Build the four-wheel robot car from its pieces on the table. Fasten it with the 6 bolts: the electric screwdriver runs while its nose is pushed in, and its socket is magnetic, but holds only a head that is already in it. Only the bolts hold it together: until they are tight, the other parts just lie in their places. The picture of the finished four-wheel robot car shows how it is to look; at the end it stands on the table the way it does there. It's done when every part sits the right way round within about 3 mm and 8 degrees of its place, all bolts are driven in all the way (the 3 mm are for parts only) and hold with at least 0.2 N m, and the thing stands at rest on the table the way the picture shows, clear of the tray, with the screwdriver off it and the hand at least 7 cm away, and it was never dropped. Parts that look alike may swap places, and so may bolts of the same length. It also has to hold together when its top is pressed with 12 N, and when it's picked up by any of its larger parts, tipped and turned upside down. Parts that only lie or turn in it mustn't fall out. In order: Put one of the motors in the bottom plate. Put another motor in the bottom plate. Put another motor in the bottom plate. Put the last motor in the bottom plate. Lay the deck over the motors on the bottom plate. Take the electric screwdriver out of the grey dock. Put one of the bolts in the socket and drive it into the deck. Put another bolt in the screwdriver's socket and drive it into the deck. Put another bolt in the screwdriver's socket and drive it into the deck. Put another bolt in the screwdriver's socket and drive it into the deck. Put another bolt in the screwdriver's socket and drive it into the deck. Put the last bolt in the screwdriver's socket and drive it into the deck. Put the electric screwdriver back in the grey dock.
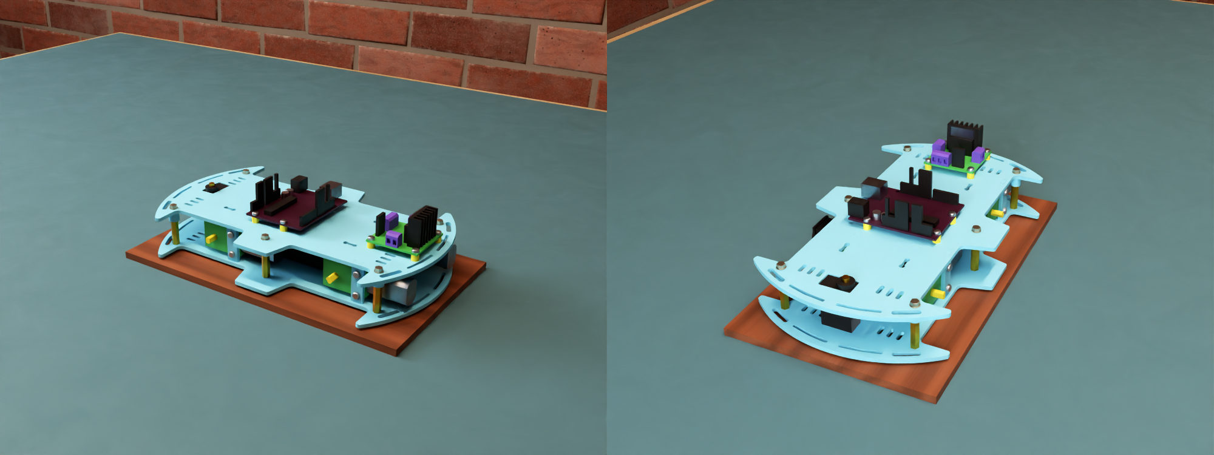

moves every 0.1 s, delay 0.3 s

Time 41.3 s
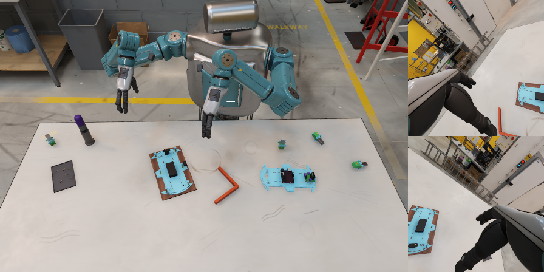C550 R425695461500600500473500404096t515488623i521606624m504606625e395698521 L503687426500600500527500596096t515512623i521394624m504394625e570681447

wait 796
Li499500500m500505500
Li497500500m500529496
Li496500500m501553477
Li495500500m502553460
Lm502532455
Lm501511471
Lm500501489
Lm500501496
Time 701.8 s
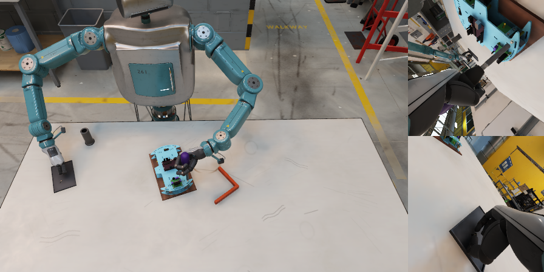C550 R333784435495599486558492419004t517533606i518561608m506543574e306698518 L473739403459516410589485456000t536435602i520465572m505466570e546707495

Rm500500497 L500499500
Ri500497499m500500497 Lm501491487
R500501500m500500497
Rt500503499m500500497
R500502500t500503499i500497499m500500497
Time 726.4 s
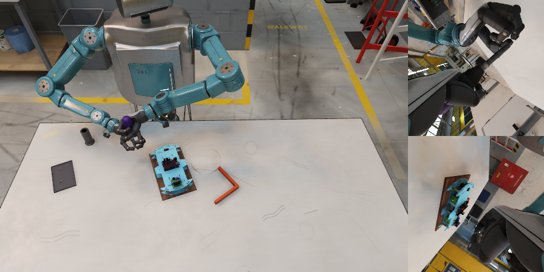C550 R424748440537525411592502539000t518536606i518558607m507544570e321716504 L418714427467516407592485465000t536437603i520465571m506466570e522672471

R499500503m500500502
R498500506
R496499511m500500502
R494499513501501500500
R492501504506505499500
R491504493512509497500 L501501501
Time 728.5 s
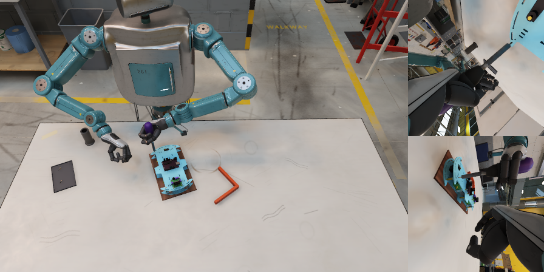C550 R405760430499577437595481475004t518533606i518561607m507544574e321714501 L432738441455516412587485453000t536437603i520465571m505466570e539696484

R486508496511516497500
R486508497511516497500
R485508497510516496500
R484508497510516496500
R484507497509517497500
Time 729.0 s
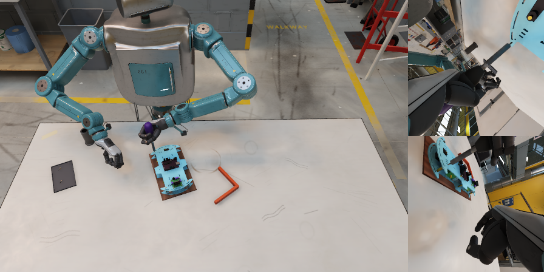C550 R397765428489590457583484446004t518533606i518561607m507544574e322715501 L432738441455516412587485453000t536437603i520465571m505466570e539696484

R484507498509517497500
R484507499508517497500
R484506499508517497500
R483506499508518498500
R483506499507518498500e501500498
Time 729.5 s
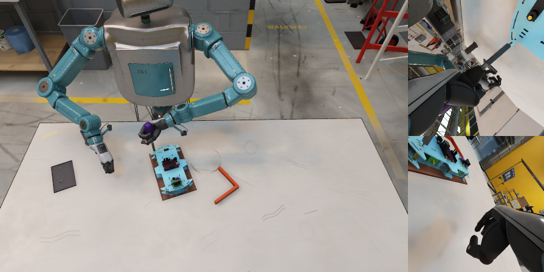C550 R389770427485596478562491422004t518533606i518561607m507544574e324717502 L432738441455516412587485453000t536437603i520465571m505466570e539696483

R484506500507518498500
R484505500506518498500
R485503500506518498500
R484503500505518498500
R484504500505518498500
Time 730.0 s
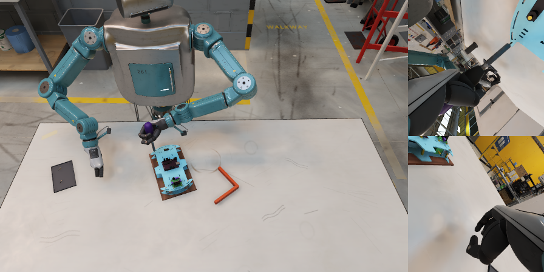C550 R380773428486599497533501406004t518533606i518561607m507544574e325718501 L432738441455516412587485453000t536437603i520465571m505466570e539696483

R484504500505519499500
R484504500505519499500
R484503501504519499500
R484502501503519500500
R484501501503519500500
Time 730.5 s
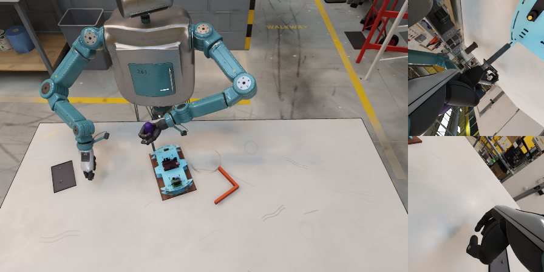C550 R372775428491599511500511401004t518533606i518561607m507544574e326719501 L432738441455516412587485453000t536437603i520465571m505466570e539696483

R484501501503519500500
R484501502503519500500
R484500502502519500500
R484500502502519501500
R484499502501519501500e502499496
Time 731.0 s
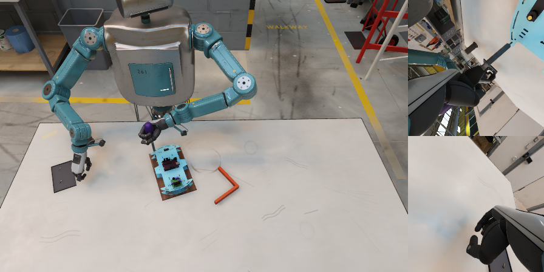C550 R363776428497598519466517407004t518533606i518561607m507544574e328721500 L432738441455516412587485453000t536437603i520465571m505466570e539696483

R484499502501519502500
R484499503501519502500
R484499503501519502500
R484498503500519502500
R484497503500519503500
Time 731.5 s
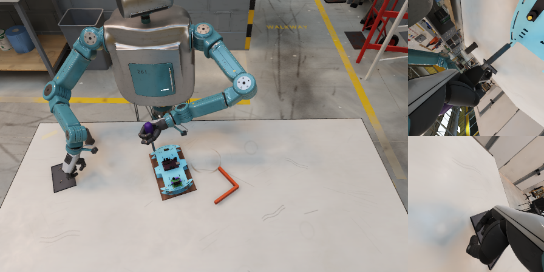C550 R355776429504597522436519426004t518533606i518561607m507544574e329721499 L432738441455516412587485453000t536437603i520465571m505466570e539696483

R485497504500519503500
R485497504500519504500
R485498504500519504500
R486497505499519504500
R486497505499519504500
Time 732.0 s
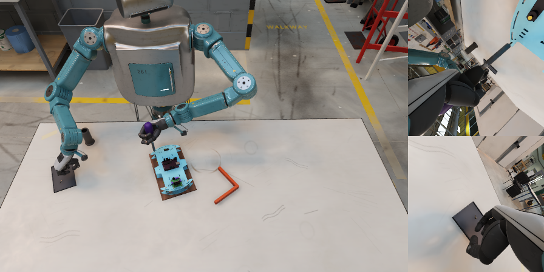C550 R347775431508598520414517453004t518533606i518561607m507544574e331722499 L432738441455516412587485453000t536437603i520465571m505466570e539696483

R486498505499519505500
R487499505499518505500e503499496
R486499506499518506500
R486499507499518506500
R487499506498518506500e497492493
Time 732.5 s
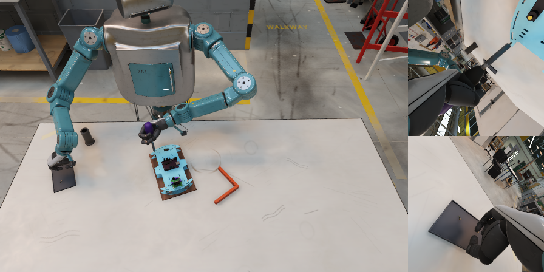C550 R339774433507598516402510485004t518533606i518561607m507544574e333723497 L432738441455516412587485453000t536437603i520465571m505466570e539696483

R488499505498518506500e491482490
R486498505499519506500e490478488
R487499506499517506500e493481489
R492499504499511504500
hold
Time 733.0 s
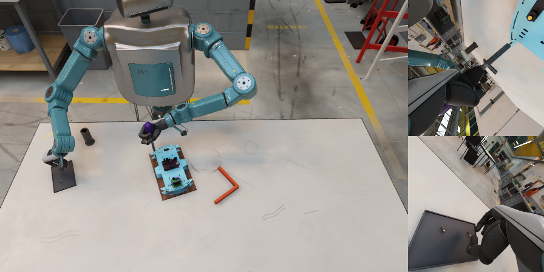C550 R332774436501599512402499519004t518533606i518561607m507544574e332719494 L432738441455516412587485453000t536437603i520465571m505466570e539696483

hold
R500500500
hold
hold
hold
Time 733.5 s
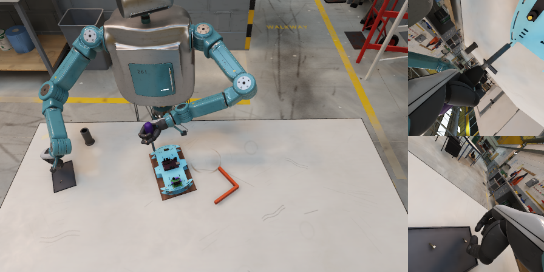C550 R328773437498599510406494535004t518533606i518561607m507544574e330714491 L432738441455516412587485453000t536437603i520465571m505466570e539696483

hold
hold
hold
hold
Lm500490487
hold
hold
hold
Li503489484
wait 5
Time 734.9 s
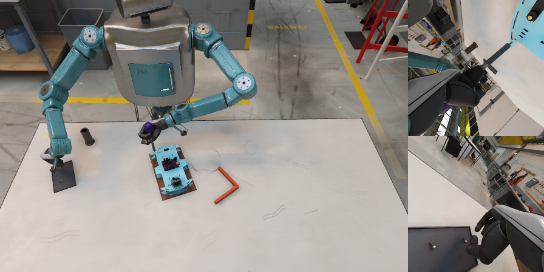C550 R328773437498599510406494535004t518533606i518561607m507544574e330714491 L432738441455516412587485453000t536437603i520465571m505466570e539696483

hold
hold
hold
Li502489484
hold
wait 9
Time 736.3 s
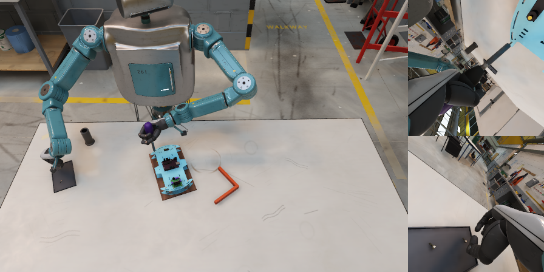C550 R328773437498599510406494535004t518533606i518561607m507544574e330714491 L432738441455516412587485453000t536437603i520465571m505466570e539696483

hold
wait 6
Li501488484
hold
hold
hold
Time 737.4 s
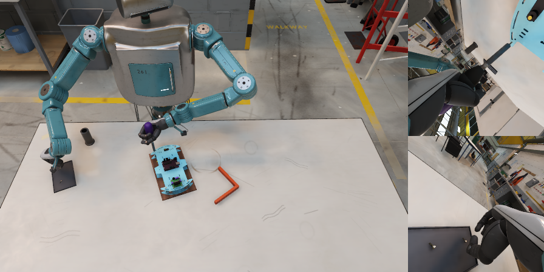C550 R328773437498599510406494535004t518533606i518561607m507544574e330714491 L432738441455516412587485453000t536437603i520465571m505466570e539696483

Lt498497499
hold
Lt498496498i502489484
Lm501491486
Lt497496498i503489484
Lt498497498
Lt499498499
hold
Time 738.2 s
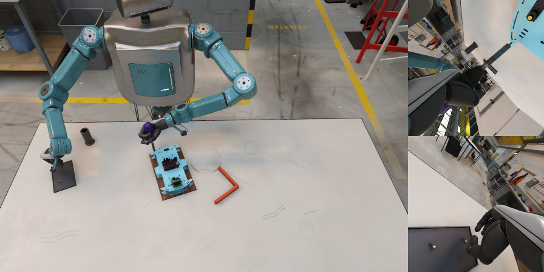C550 R328773437498599510406494535004t518533606i518561607m507544574e330714491 L432738441455516412587485453000t535436603i519465571m505466570e539696483

hold
hold
hold
hold
Lm500491487
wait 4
L501502500
L501504500501500500500
L501505500
L500503500
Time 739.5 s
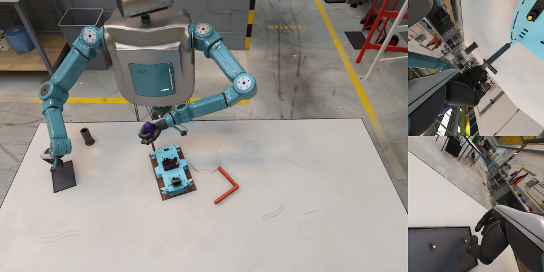C550 R328773437498599510406494535004t518533606i518561607m507544574e330714491 L432738441455516412587485453000t536437603i520465571m506466570e539696483

L500502500m499491487
L500501500
hold
hold
L501500499
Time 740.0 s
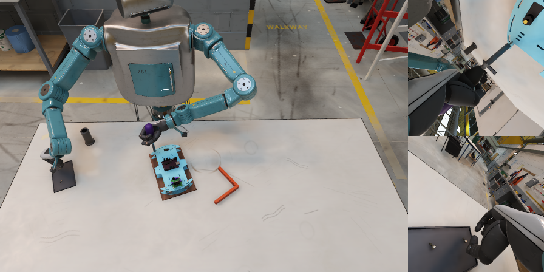C550 R328773437498599510406494535004t518533606i518561607m507544574e330714491 L432740441455516412587486453000t536437603i520465571m505466570e539698484

Lm500491487
L500501501
L499501502
L498500500
L499500498m501491487
L501500499i502488484
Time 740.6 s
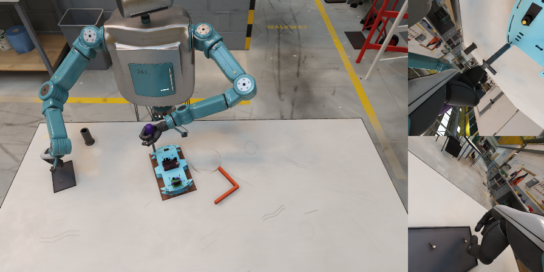C550 R328773437498599510406494535004t518533606i518561607m507544574e330714491 L432740441455516412587486453000t536437603i520465571m505466570e539698485

L502500502
L500499501
L497500499
L499500498
L503500499
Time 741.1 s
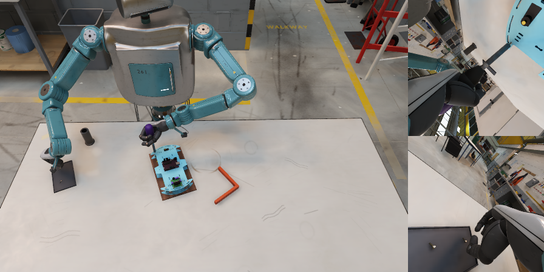C550 R328773437498599510406494535004t518533606i518561607m507544574e330714491 L432740441455516412587486453000t536437603i520465571m506466570e539699485

L503500500
L499500502
hold
L500500500
hold
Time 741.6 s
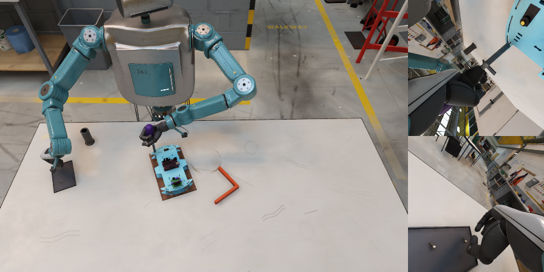C550 R328773437498599510406494535004t518533606i518561607m507544574e330714491 L432740441455516412587486453000t536437603i520465571m506466570e540699485

Lm500491487
hold
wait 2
L500501500
L500503500
L500504501
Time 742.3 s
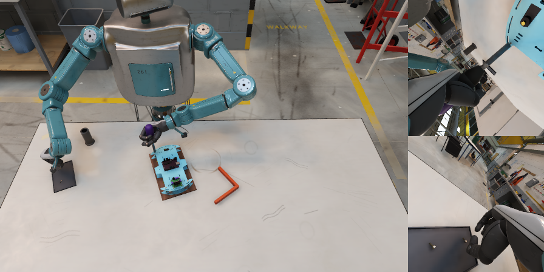C550 R328773437498599510406494535004t518533606i518561607m507544574e330714491 L432741441455516412587486453000t536437603i520465571m506466570e539699485

L500503501
L500504500
L500504500
L500504500
hold
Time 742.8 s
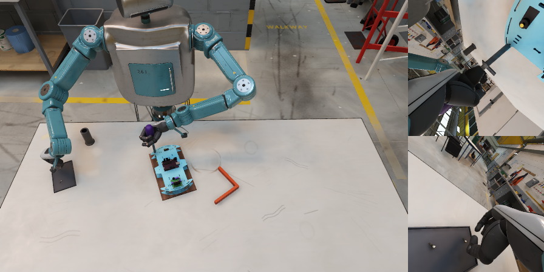C550 R328773437498599510406494535004t518533606i518561607m507544574e330714491 L432742441455516412587486453000t536437603i520465571m505466570e539700485

L500504501
hold
hold
L500504501
hold
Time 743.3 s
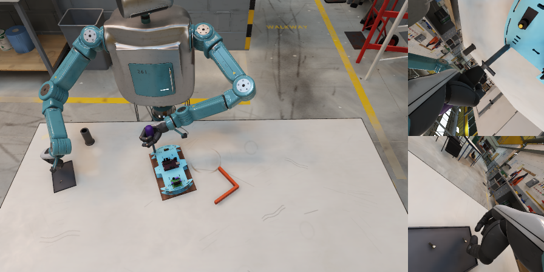C550 R328773437498599510406494535004t518533606i518561607m507544574e330714491 L432742441455517412587486453000t536437603i520465571m505466570e539700485

hold
hold
L501504501
hold
hold
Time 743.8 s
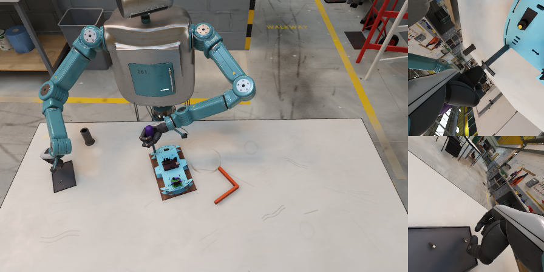C550 R328773437498599510406494535004t518533606i518561607m507544574e330714491 L432742441455517412587486453000t536437603i519465571m505466570e539700485

L500504501m500490487
hold
L500504501
hold
L500504501
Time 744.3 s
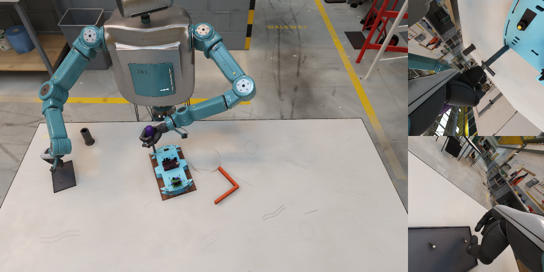C550 R328773437498599510406494535004t518533606i518561607m507544574e330714491 L432743441455517412587486453000t536437603i519465571m505466570e539700485

hold
hold
L500505501
hold
hold
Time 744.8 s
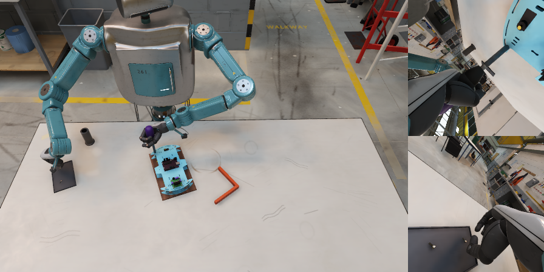C550 R328773437498599510406494535004t518533606i518561607m507544574e330714491 L432743441455517412587486453000t536437603i519465571m505466570e539701485

hold
hold
hold
hold
hold
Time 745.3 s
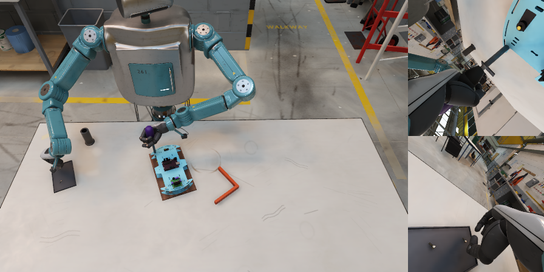C550 R328773437498599510406494535004t518533606i518561607m507544574e330714491 L432743441455517412587486453000t536437603i519465571m505466570e539701485

hold
hold
L501504501
hold
L500505501
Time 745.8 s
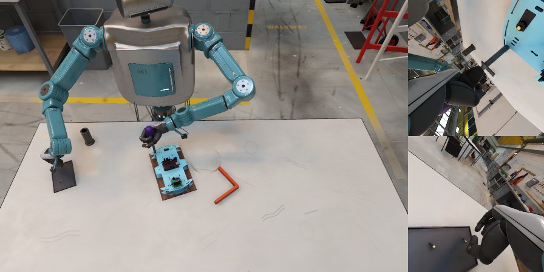C550 R328773437498599510406494535004t518533606i518561607m507544574e330714491 L432743441455517412587486453000t536437603i519465571m505466570e539701485

hold
L500504501
hold
hold
Lm501490487
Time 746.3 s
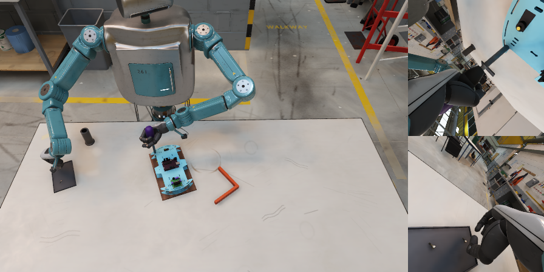C550 R328773437498599510406494535004t518533606i518561607m507544574e330714491 L432743441455517412587486453000t536437603i519465571m505466570e539701485

hold
L501504501499500501500
hold
L500504501
hold
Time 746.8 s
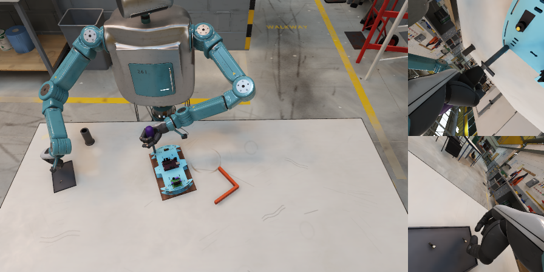C550 R328773437498599510406494535004t518533606i518561607m507544574e330714491 L432743441456517412587486453000t536437603i519465571m506466570e539701485

hold
hold
L501502501499498501500
L502500500499496501500
L501499500499496500500
L500498501
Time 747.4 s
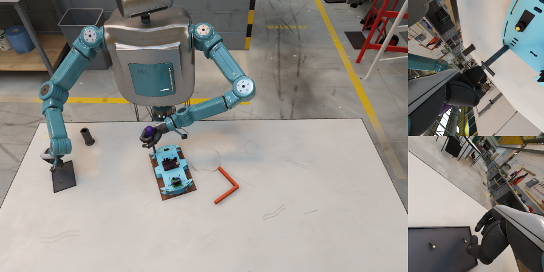C550 R328773437498599510406494535004t518533606i518561607m507544574e330714491 L432743441455517412587486453000t536437603i519465571m506466570e539702486

L500495501
L501492500i503488484
L500490500
L500493500m500490487
hold
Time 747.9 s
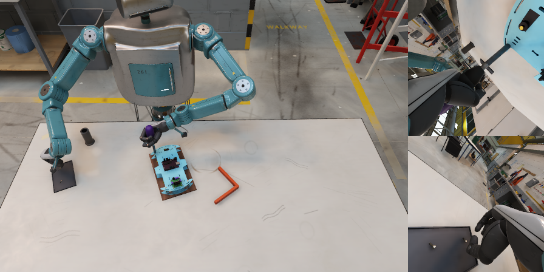C550 R328773437498599511406494535004t518533606i518561607m507544574e330715491 L433742441459516410589486457000t536437603i520465571m506466570e539700485

hold
L500499500
hold
hold
hold
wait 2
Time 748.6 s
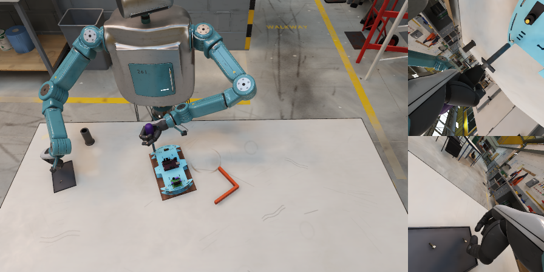C550 R328773437498599510406494535004t518533606i518561607m507544574e330714491 L433739441459516410589486457000t536437603i520465571m506466570e539698484

Lm499490487
hold
Li502488484
hold
hold
hold
hold
Lm500491487
hold
hold
hold
Lm501491487
hold
hold
hold
hold
hold
hold
hold
hold
hold
Lm500491487
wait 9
Lm499491486
hold
hold
hold
hold
hold
Li502488485m500490487
hold
hold
Lm501491487
hold
